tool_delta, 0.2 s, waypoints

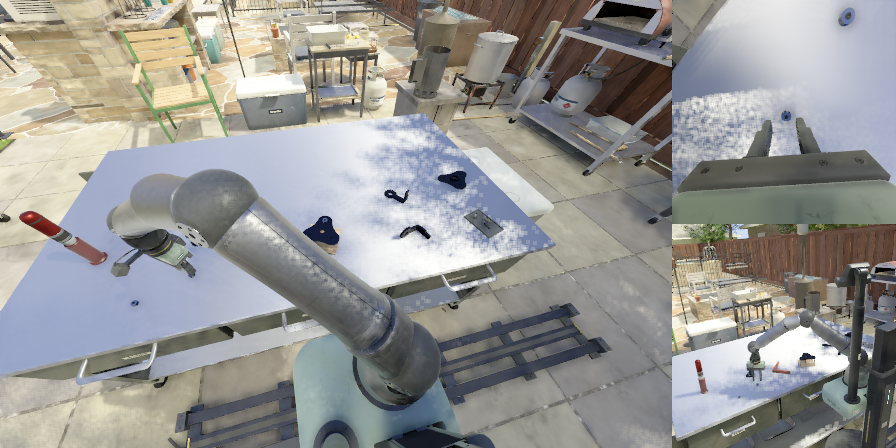R -445 602 306, 0 100 -1, -93 0 37, 34. Base. Head -13 52. Camera 650, 0 78 62, 100 0 0

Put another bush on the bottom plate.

R500501504500500500500
